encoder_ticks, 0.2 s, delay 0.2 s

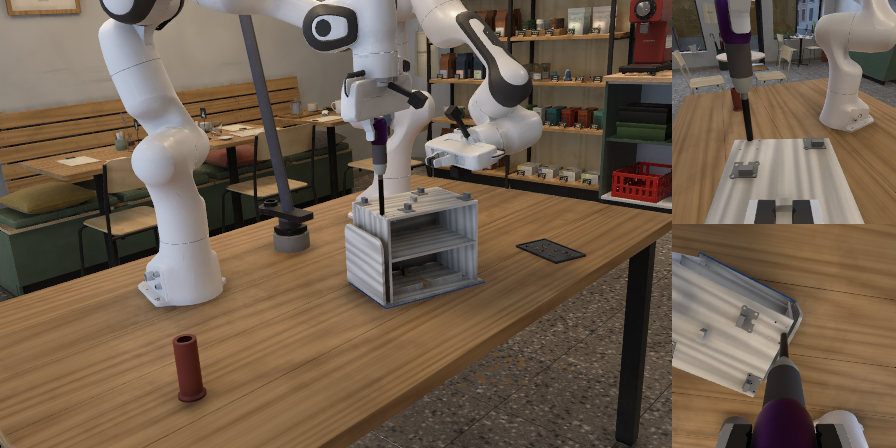R joints 37 -17 -4 131 -1 65 26, 447 -112 1131, 0 0 -100, 14 -99 0, 36. L joints 49 8 -36 136 82 91 36, 450 64 1039, -33 -93 -16, -94 34 0, 10. Camera 1325 -1063 1343, -70 65 -30, 69 72 -6
2473,1854,1997,3542,2032,2791,2339,36,2602,2144,1638,3594,2979,3079,2461,10

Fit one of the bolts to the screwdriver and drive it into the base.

2473,1855,1998,3546,2030,2786,2340,27,2602,2144,1638,3594,2979,3079,2461,10
